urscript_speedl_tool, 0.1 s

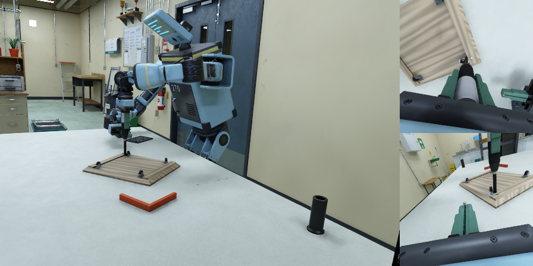R -346 341 1469, 68 17 -71, -72 0 -69, 2. L -325 256 1301, 1 100 0, -55 1 83, 31. Base. Camera 419, 1 20 98, 100 -6 0

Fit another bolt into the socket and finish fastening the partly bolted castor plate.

speedl(in_tool([-0.003, -0.001, -0.004, -0.09, 0.08, 0.01]), a=5) # right
rq_move(254) # right
speedl(in_tool([0.000, 0.000, 0.000, 0.00, 0.00, 0.00]), a=5) # left
rq_move(254) # left
set_base([0.000, 0.000, 0.00])
